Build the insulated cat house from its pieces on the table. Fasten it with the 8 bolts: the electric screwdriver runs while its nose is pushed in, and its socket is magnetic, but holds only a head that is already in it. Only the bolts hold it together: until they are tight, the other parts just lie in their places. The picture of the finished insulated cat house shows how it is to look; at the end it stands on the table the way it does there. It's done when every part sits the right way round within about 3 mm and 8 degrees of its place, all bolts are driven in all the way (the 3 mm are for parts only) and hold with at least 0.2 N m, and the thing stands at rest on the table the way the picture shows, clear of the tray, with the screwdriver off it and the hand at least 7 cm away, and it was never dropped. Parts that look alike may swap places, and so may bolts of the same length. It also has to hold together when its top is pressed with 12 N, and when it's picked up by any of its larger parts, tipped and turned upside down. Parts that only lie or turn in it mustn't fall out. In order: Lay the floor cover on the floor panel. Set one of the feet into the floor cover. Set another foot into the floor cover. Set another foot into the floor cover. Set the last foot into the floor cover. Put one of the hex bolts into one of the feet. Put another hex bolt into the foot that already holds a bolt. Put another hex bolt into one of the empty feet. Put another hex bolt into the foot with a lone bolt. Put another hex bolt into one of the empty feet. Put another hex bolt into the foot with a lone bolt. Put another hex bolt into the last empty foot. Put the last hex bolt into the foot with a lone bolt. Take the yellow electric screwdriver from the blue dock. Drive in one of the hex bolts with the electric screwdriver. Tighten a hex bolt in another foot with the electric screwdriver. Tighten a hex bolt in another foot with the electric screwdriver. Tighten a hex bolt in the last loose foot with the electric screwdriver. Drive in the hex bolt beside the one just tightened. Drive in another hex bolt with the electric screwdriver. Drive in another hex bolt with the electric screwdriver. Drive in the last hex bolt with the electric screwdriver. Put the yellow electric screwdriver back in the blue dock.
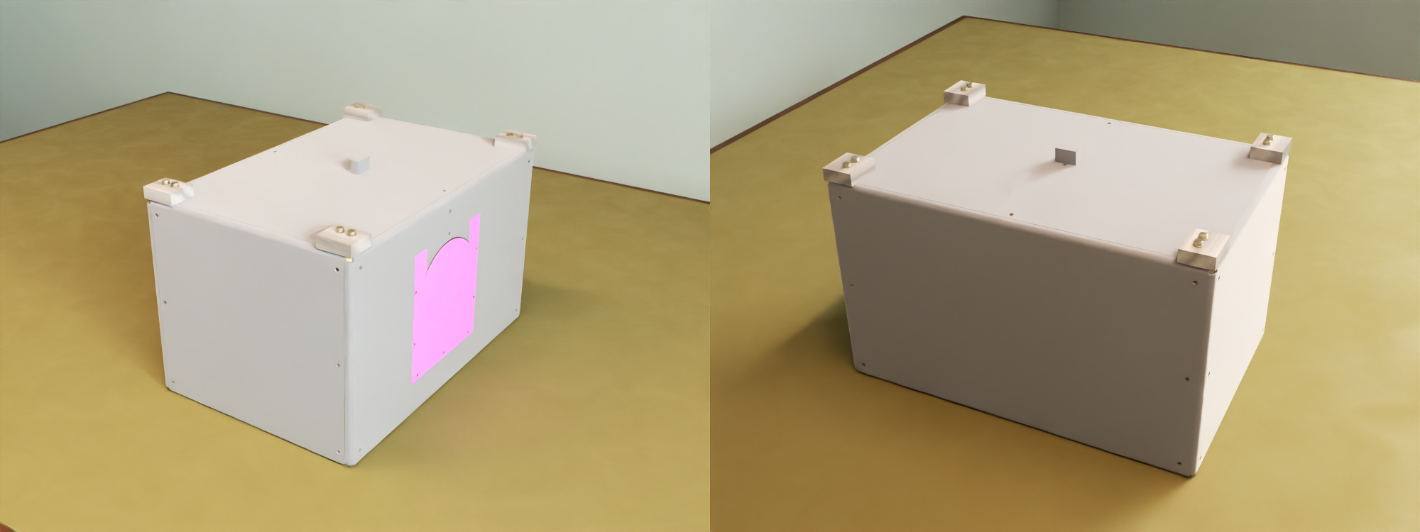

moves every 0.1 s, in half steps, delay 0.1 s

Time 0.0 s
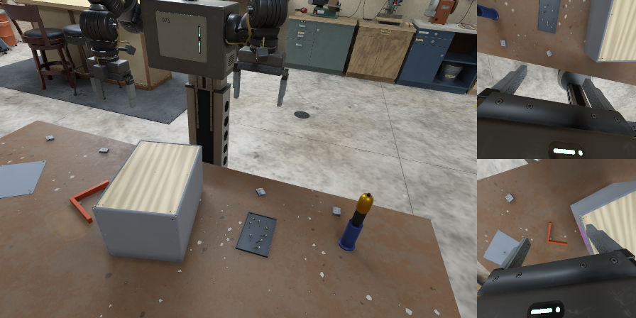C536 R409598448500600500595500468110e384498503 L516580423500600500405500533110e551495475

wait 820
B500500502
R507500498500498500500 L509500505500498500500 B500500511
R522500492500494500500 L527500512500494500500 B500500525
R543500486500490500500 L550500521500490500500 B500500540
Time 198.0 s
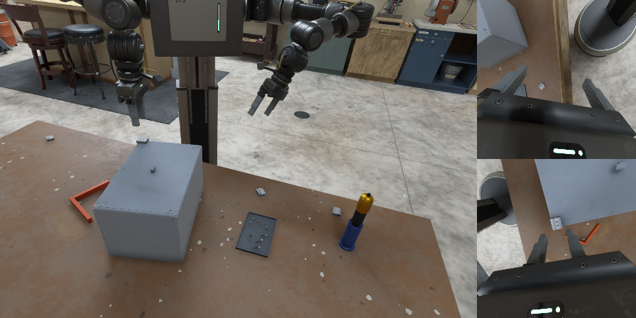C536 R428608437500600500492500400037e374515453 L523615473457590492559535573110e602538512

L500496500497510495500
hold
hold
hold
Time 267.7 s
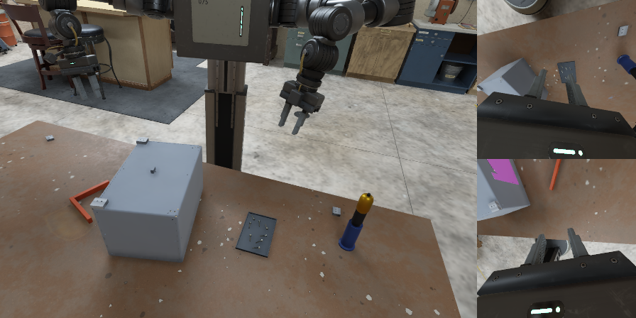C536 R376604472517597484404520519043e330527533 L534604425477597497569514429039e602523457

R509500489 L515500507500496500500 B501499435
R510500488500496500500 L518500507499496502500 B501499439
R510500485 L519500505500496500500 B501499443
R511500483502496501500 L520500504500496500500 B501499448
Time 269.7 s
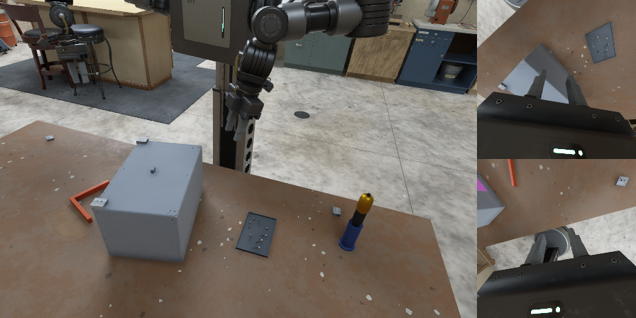C536 R357604500513597481411520541043e330522570 L500604417477597502550513414039e575525428

hold
hold
B500500500
hold
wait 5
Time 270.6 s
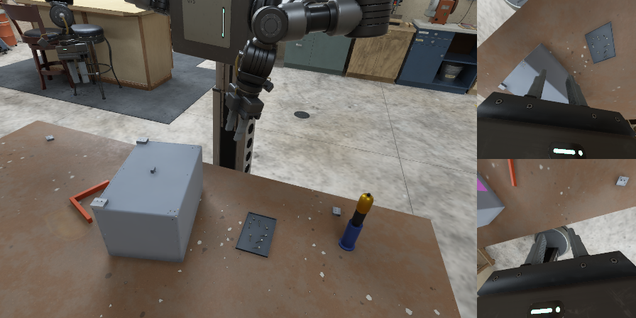C536 R357604500512597481411520541043e330522570 L500604417477597502550513414039e574525428

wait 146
R497504500501504498500
R489512501501510498504
R477524502504522498500
R465538505508536496500
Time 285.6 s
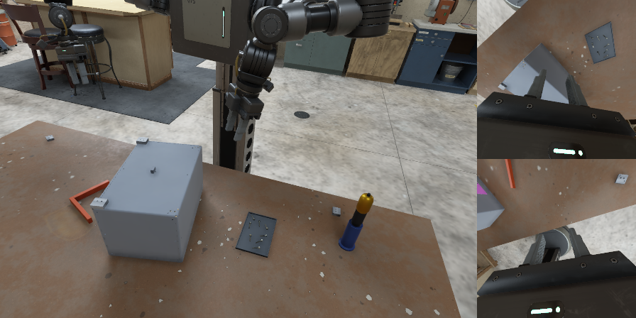C536 R355607500512597481415520548047e330524570 L500604417477597502550513414039e574525428

R451554506512550495500
R442568507514560493500
R435574506512566495500
R432576506512570495500
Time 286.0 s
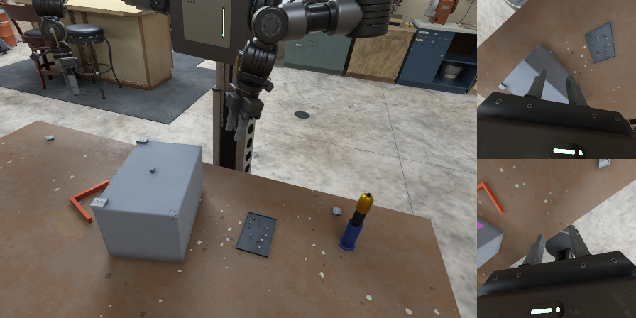C536 R344620501510598486442517580047e329531568 L500604417477597502550513414039e575525428

R432576506513572497500e498534480
R432574506513570497504
R434574505511570499500
R434576507511572499500
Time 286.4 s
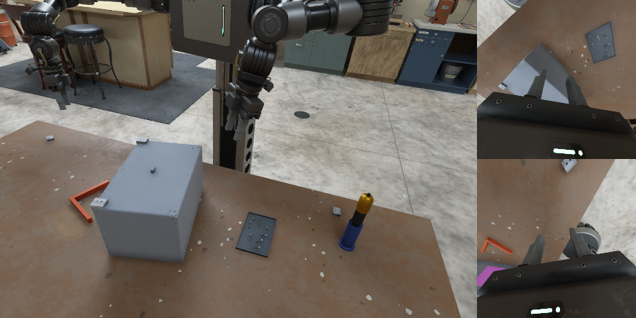C536 R329636503506599491489510599051e329539563 L500604417477597502550513414039e574524427

R432576506510572501500
R432578506509570502500
R432576506509570502500
R432574506509570502500
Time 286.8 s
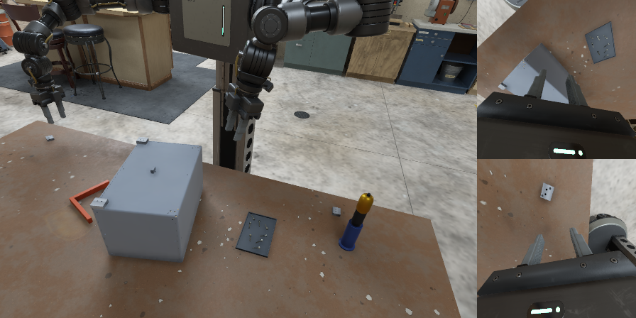C536 R315652504503600496539503592051e331550556 L500604417477597502550513414039e574524427

R439566504506564502500
R448558503505554504500
R461544504505542504500
R476528501502528504500e512524473
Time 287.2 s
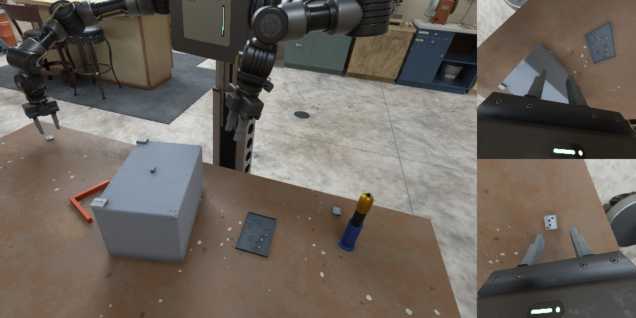C536 R304664505501600500572500570051e336561547 L500604417477597502550513414039e574524427

R487514500500516503500
hold
hold
hold
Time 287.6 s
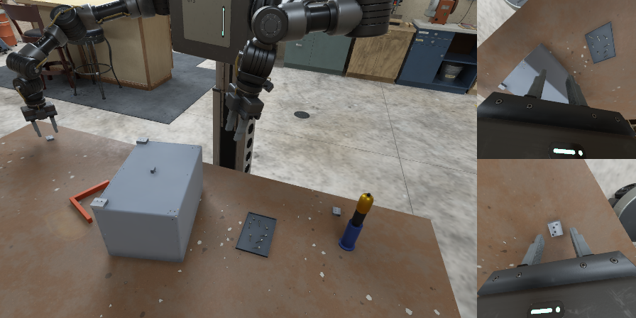C536 R303666505500600500577500564051e336562545 L500604417477597502550513414039e574524428

hold
hold
R500500500
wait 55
R499502502500500500495
R497508503
R497516503500498500493
R497524503
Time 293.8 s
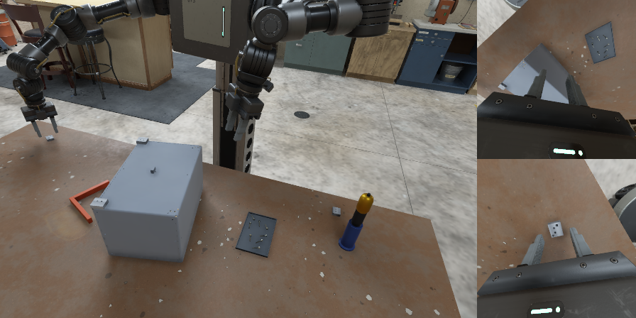C536 R302667506500600500576500564044e337563545 L500604417477597502550513414039e574524428

R497526503500498500495
R497524503
R499514502
hold
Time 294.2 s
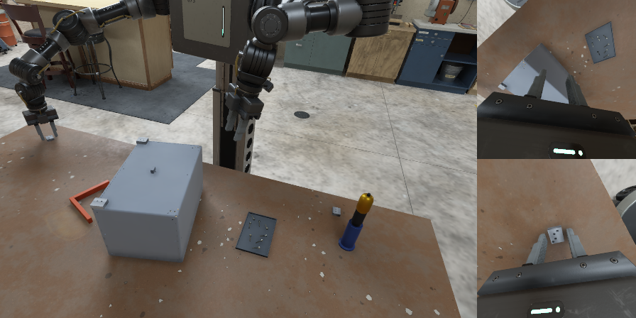C536 R302672506500600500576500566039e339567543 L500604417477597502550513414039e574524428

R500502500
hold
R500500500502500501493
hold
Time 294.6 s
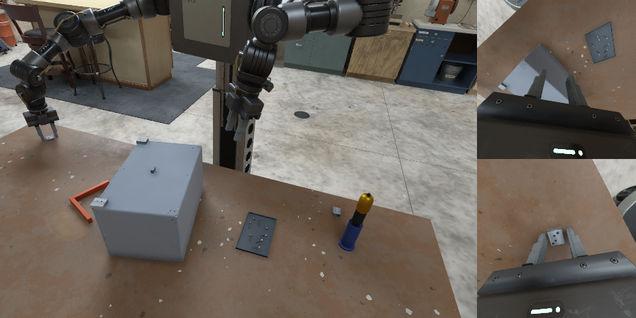C536 R302672506500600500576500565039e339567543 L500604417477597502550513414039e574524428

hold
R502500501500500500493
hold
R500500500498500499493
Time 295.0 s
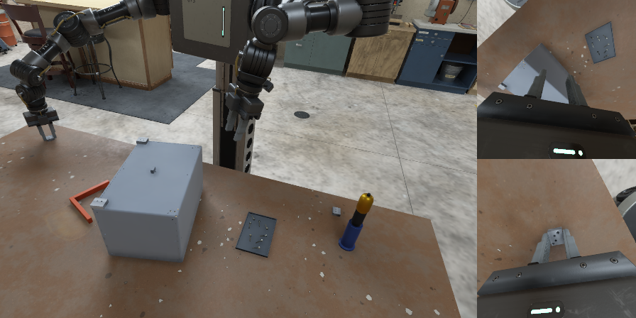C536 R302672506499600500576500565026e339567543 L500604417477597502550513414039e574524428

hold
hold
R500500500500500500504
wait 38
R500496500 L497500500502498501500
R500490500 L492498504503494503504
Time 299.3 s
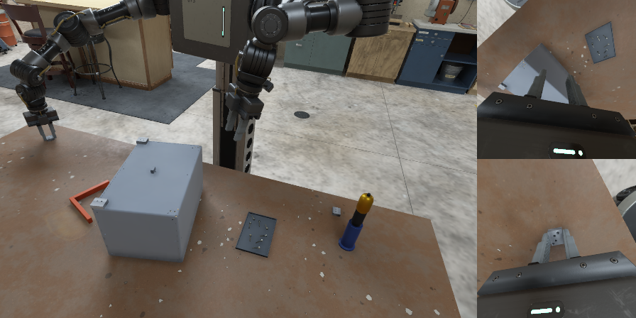C536 R302672506500600500576500565025e339567543 L500604417477597502550513414039e574524427

R507478498500496497500 L488498505507488504500
R516468493498492496500 L484496507509484505500
R531458484496488492500 L478496508512480507500
R548450477493482486500 L471494510516476508500
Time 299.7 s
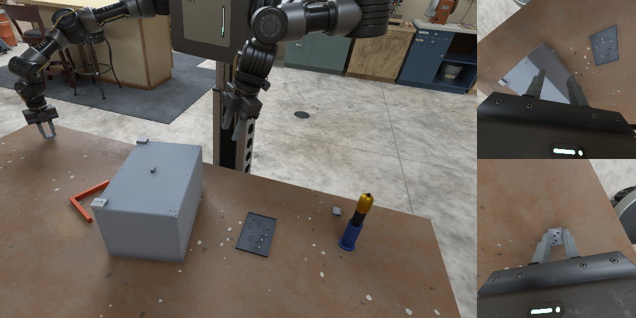C536 R304667505501600499573500568025e336562546 L497604418473596504557519420043e574525427

R562444469488474483500 L464494512521470509500
R575444461487470478500 L460492514524466509500
R580448457485468477500 L455492517528464510500
R583448457482466477500 L452490517529462512500
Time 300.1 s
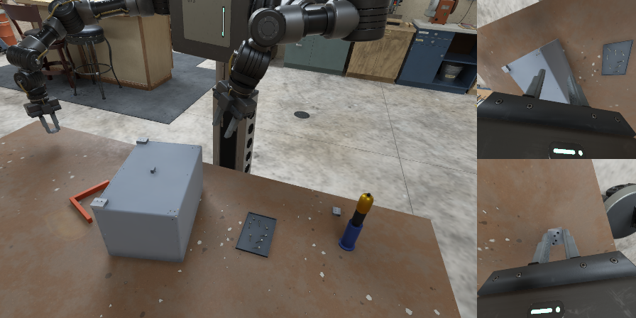C536 R317656498515599492559497581025e333555550 L489602421465593512571534438043e572527426

R587450458481466479500e490472515 L449492517532460511500
R587448458478468479500 L449490517534460510505e491516495
R586448460478468479500 L449490517538460508500
R584444455475468480500 L446486518538460508500
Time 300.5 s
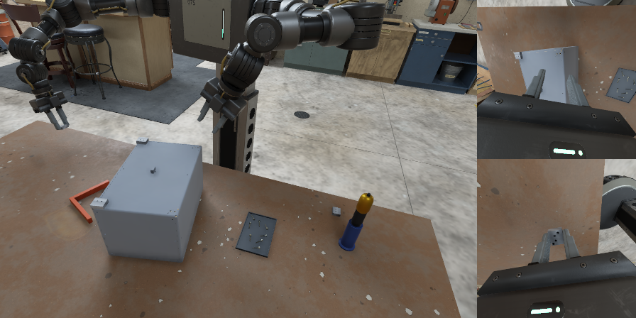C536 R335645490531594485539502592025e332549553 L478600424454586522581551471048e570531425

R583452457476470482500 L448492519539462506500
R581446456473470483500 L448488516540464505500
R584446455473470483500 L449490517541466503500
R584446455470472483500 L448492519544466503500
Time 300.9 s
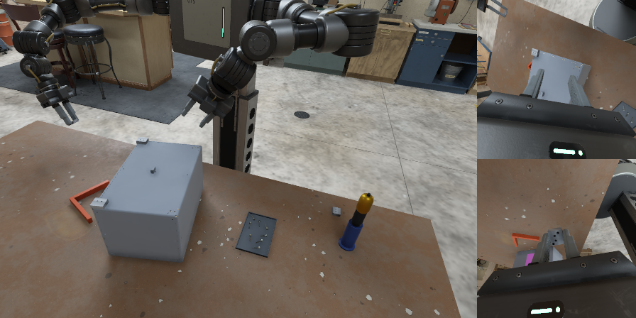C536 R352635481546586477518516597025e331548553 L467598428444576532582557509048e566536423

R583448457469474484500 L448492519543466502500
R583448460469474484500 L448490519544468500500
R583448460469474484500 L448490519544470500500
R584448458467476486500 L448490519547472500505
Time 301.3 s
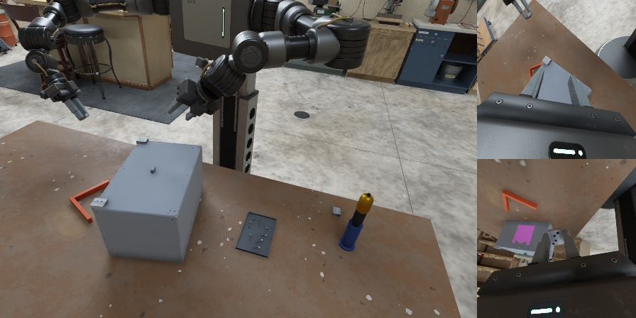C536 R369624472560574470502536593025e332549552 L457596432435565540575548544048e562543422

R584448455466478487500 L449490517548474498500
R583448457465478486500 L449490517548474498500e477534496
R581450458463478488500 L449492517549476497500
R583450460463480488500 L451490519549478497500
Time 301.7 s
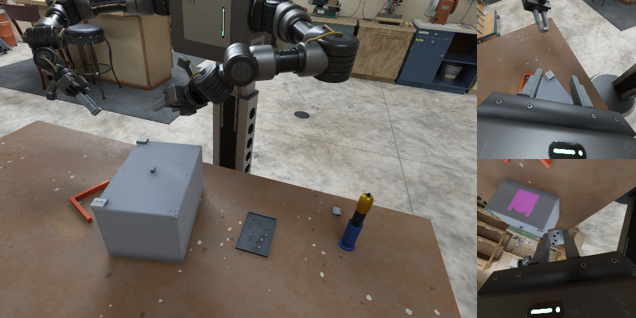C536 R387613463572560465492557582025e333552549 L446594435427551546565527571053e557551421

R584450458462482489500 L451492519548482496500
R581448458461486488500 L453490516545484496500
R584448458461486488500 L457490514542486496500
R581450458461488488500e517522467 L463492513538488495500
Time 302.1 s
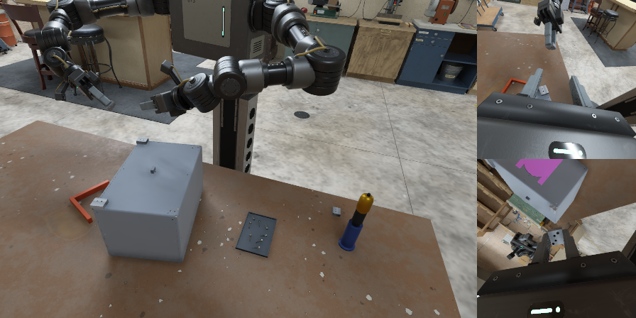C536 R404603454581544460488578562025e336557544 L436593439423536552555498583053e551559421

R573454462464490491500 L468494510529490496500
R562460469470492493500 L475496508524494496500
R548470477475494495500 L482496506520496498500
R533480486483496496500 L485496506514496499500
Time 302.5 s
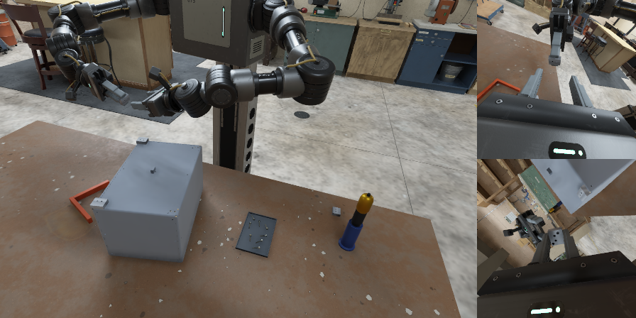C536 R419594447586529458489591540025e339560537 L430591441420528554550479584053e547565422

R518488491 L491498505510498498500
hold
L499500502502500501500
L500500500
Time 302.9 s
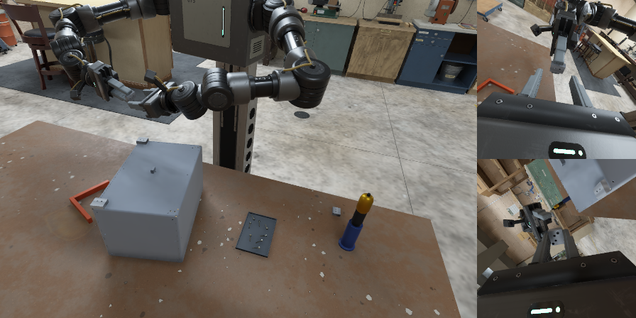C536 R422592445587525457490593535025e340561536 L428591441420525555549474583053e547566422

hold
hold
hold
hold
hold
hold
hold
hold
R502500501
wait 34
L502500501500500500496
L497502503
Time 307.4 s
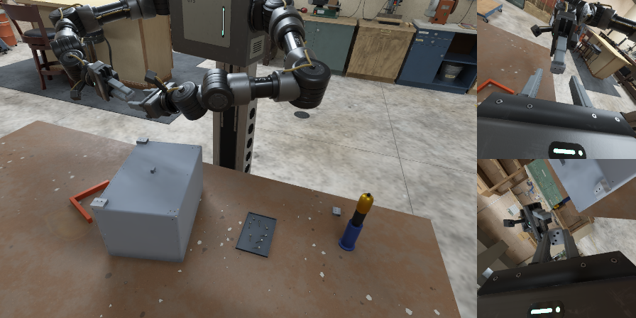C536 R422592445587525457490593535025e340561536 L428591441420524554549474583053e547566422

L492502506500500500493
L483506514500500500494
L473508519
L472508521501500498500e476504498
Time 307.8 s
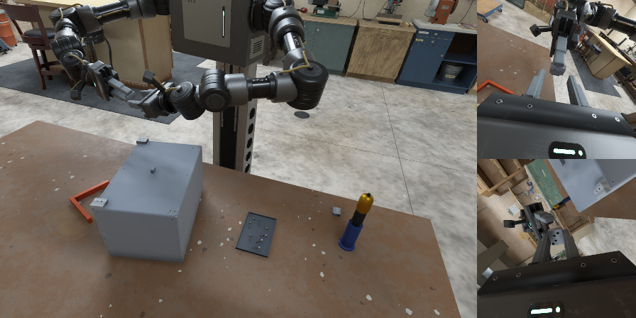C536 R422592445587525457490593535025e340561536 L425592444420524555549474583044e544568422

L479506516
L490504509
hold
L500500500
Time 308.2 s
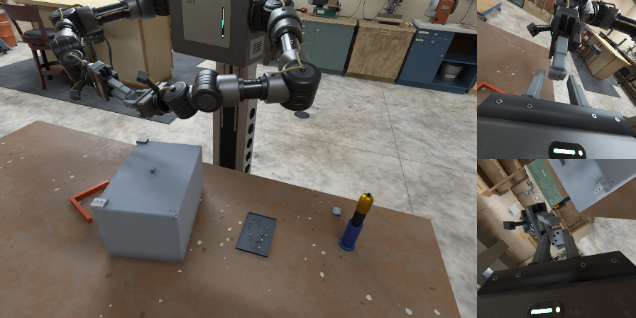C536 R422592445587525457490593535025e340562536 L422593446420525555549473583044e541568422

L500500500500500500493
hold
hold
L500500500500500500493
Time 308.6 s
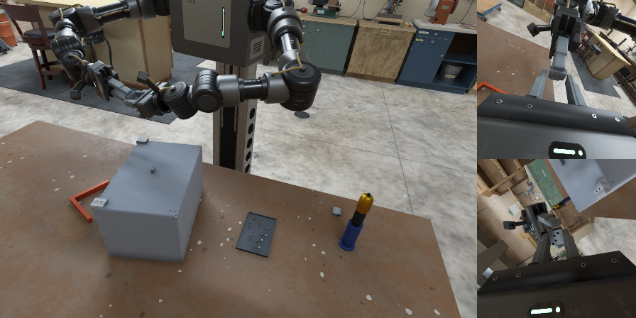C536 R422592445587525457490593535025e340562536 L422593446420525555549473583037e541568422

hold
L500500500500500500493
hold
hold
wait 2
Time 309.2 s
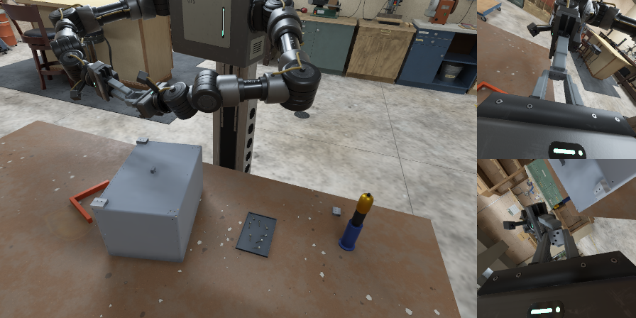C536 R422592445587525457490593535025e340562536 L422593446420525555549473583030e541568422

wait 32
R500498500498500499514
hold
hold
hold
hold
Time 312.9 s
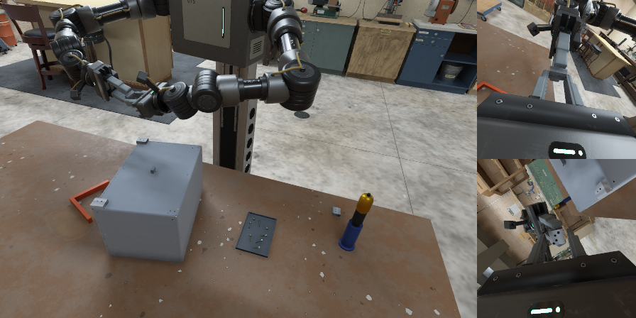C536 R422592445587525457491593535039e340562536 L422593446420525555549473583030e541568422

hold
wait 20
R495498503 L503498500
R485496508
R469494518502500504500 L507498495497500500500
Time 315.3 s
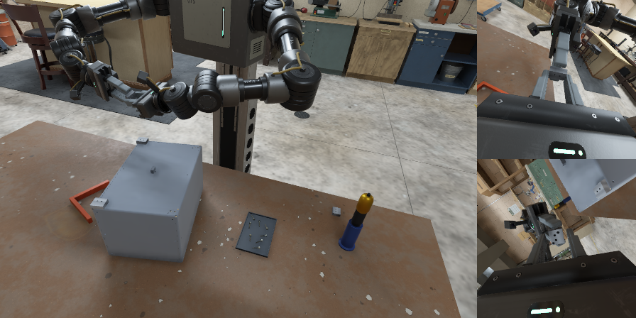C536 R420591446587525457491593535039e339562537 L422593446420525555549473583030e541568422

R456494528502500507500 L509500492496500499500
R441496539504500514500 L517502480487500497500
R431500552509500520500 L525506466475502495500
R422506563513502531500 L534514447460504492500
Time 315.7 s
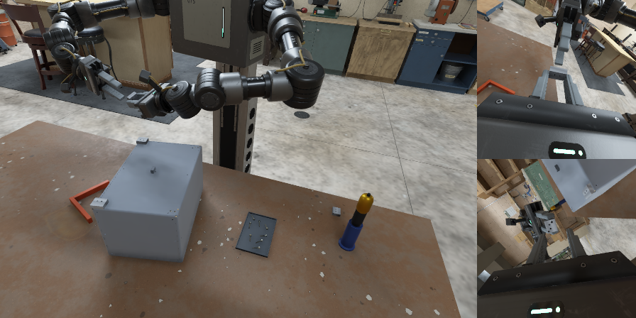C536 R409591454584534458482591538039e334555546 L425594442421531552548480585030e544564421

R421516570515502538500e475428555 L542522434446506489500
R421520572517502543500 L547526422436510486500
R423522574518502544500 L550530414429514482500
R419524576520502545500 L550532412427518478500
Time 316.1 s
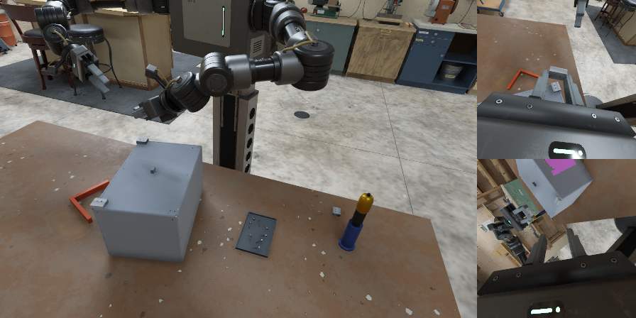C536 R393594468570560461459578548039e330541557 L435599426428558538554513583030e546549419

R417524574520502545500 L549532410428520477500
R417522574517502545500e497448534 L547532412429522472500e478428498
R419524573517502545500 L550532412431526471500
R420522571518504547500 L551530410433528468500
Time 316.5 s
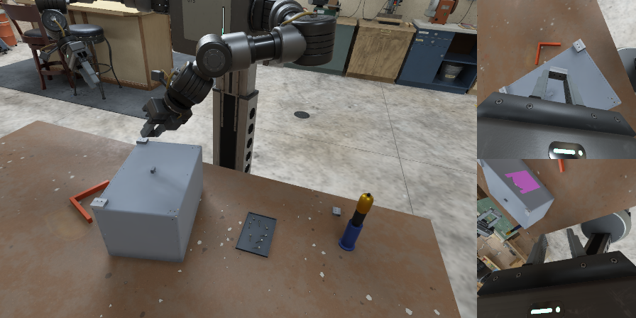C536 R376599483546583468439556557039e329532566 L445606408445582513571538559030e542535418

R421522570518504544500 L550530412436528465500
R431520565516502540500 L547532412438530462500
R442518554513502534500 L547532412440532460500
R457514539511502527500 L550532412442532457500e445474506
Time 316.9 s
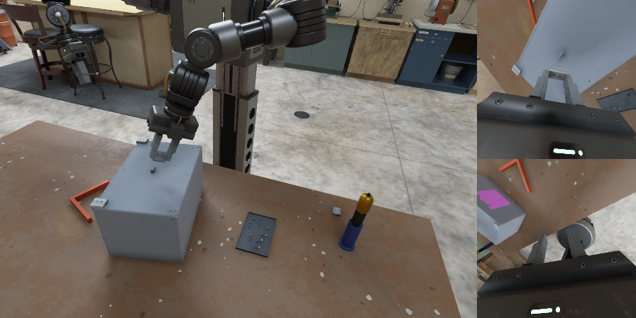C536 R361603496521595477429531563039e329528570 L455612390467593483590536524030e534528418

R471508525509500518500e503486500 L549532413445530454500
R486504514505500509500 L544528422453526456500
L535522436462522461500e457516501
L528518453473516470500
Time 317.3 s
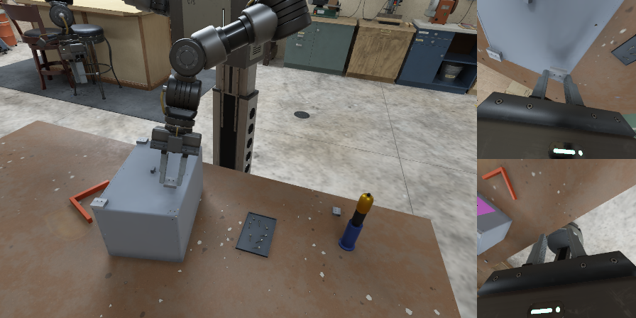C536 R357604500513597480427523564039e329526570 L465617373490590457599510497030e524527419

L516514472483512480500
L509510486491506490500
hold
L500500500
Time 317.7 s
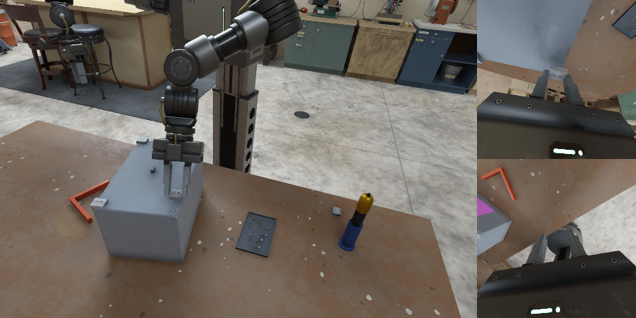C536 R357604500513597480427522564039e329525570 L467619369496586450600500492030e521528420

hold
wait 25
L500500500
L498500499
L498502496
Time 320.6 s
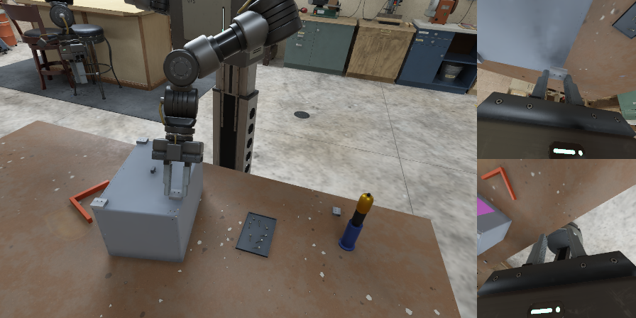C536 R358604500513597480427522564039e329525570 L467619369496586450600500492030e520529420

L499504492
L499504489
L499502489
L498502490
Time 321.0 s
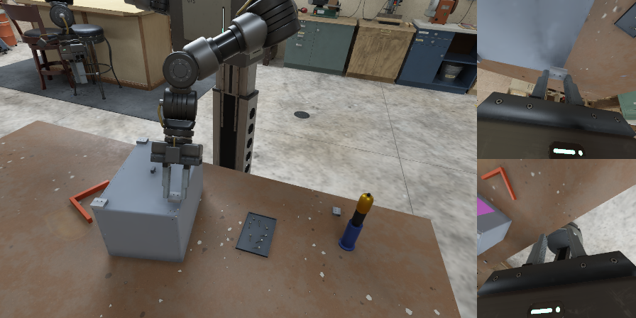C536 R357604500513597480427522564039e329525570 L466620367496586450600500492030e520529420

L498504490
L499504489
L499502489
L499502489
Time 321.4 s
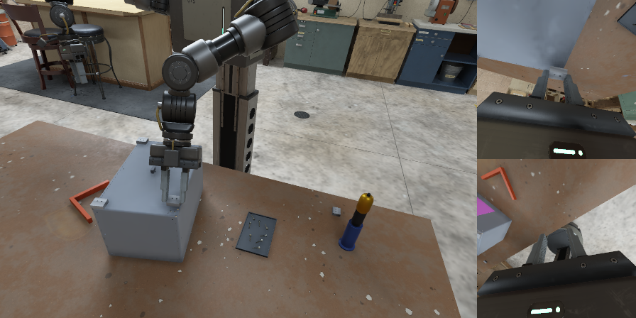C536 R357604500513597480427522564039e329525570 L466621365496586450600500492030e519531420

L498504490
L498504490
L499504489
L501504490
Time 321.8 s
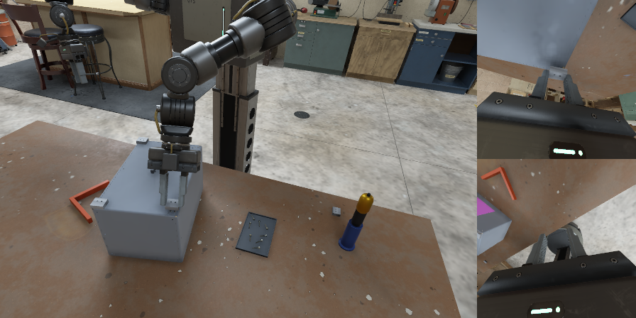C536 R357604500513597480427522564039e329525570 L466622363496587450600500492030e517532420

L501506493
L499506494
L500506497
L500504497
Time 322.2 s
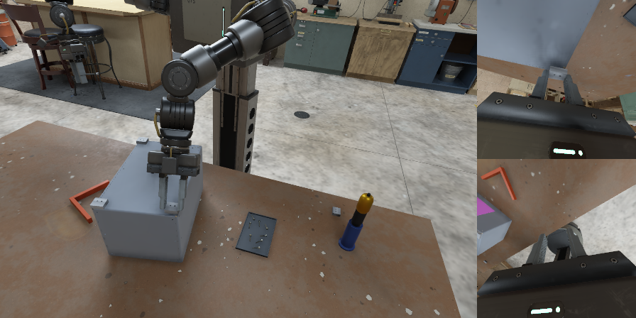C536 R358604500513597480427522564039e329525570 L466623361496586450600500492030e517533420

L500504500
L500504500
L500504500
L500506500
